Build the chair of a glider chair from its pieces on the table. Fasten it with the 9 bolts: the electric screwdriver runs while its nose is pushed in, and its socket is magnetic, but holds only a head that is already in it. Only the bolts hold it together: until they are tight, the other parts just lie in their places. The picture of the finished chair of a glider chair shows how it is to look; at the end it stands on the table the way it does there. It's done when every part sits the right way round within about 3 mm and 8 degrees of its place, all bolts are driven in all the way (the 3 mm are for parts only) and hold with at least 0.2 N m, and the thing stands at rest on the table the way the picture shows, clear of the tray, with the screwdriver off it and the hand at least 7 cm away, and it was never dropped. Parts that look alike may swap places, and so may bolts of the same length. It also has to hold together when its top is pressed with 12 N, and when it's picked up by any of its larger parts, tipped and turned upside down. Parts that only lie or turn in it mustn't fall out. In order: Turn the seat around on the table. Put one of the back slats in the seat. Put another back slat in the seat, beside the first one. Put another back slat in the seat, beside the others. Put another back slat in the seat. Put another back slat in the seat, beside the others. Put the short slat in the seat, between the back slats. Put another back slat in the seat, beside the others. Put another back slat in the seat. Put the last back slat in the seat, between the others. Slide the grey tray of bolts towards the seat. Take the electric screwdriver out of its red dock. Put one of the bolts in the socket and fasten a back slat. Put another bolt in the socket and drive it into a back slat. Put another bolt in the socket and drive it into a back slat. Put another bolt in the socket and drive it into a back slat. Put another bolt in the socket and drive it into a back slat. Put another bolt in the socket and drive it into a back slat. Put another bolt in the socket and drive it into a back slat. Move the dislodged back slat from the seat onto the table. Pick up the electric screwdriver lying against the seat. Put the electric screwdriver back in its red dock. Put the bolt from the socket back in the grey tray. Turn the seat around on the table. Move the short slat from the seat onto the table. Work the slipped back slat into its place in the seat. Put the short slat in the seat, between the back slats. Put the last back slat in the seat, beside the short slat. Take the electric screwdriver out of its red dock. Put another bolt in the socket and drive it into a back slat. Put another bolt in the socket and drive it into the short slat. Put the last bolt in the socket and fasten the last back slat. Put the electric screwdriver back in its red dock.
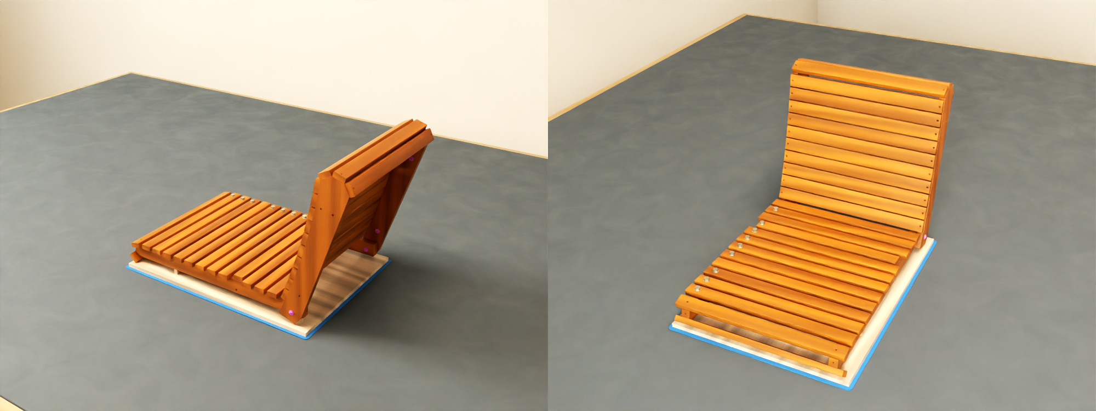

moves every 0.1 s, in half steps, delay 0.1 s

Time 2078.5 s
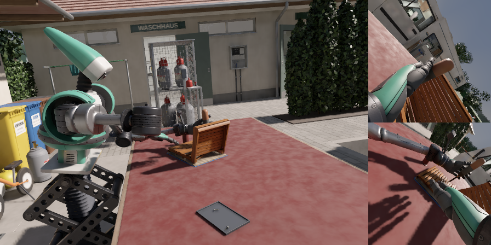C513 R463606547504600504567494574030t555604574i527643597m504653602r482645597l460623585e469542445 L523584568525487404403502474000t565405580i523419605m505416611r487421606l468431591e403599612

hold
Lt500499500
Lt499499500
Lt499500500
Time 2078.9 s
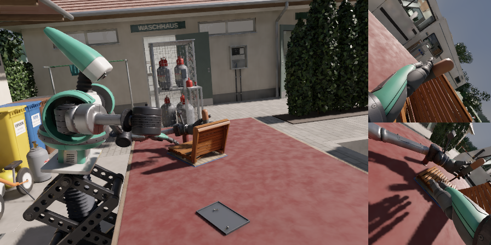C513 R463606547504600504567494574030t555604574i527643597m504653602r482645597l460623585e469542445 L523584568525487404403502474000t564404579i523420605m505416611r487421606l468431591e403599612

hold
Lt500500501
Lt500500501
hold
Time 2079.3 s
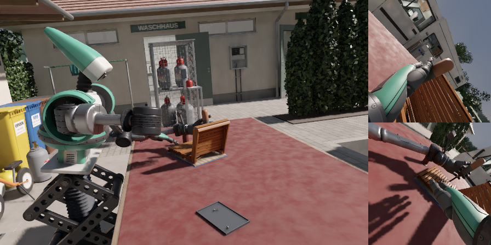C513 R463606547504600504567494574030t555604574i527643597m504653602r482645597l460623585e469542445 L523584568525487404403502474000t563404579i523420605m505416611r487421606l468431591e403599612

Lt500500501
hold
hold
Lt499500500
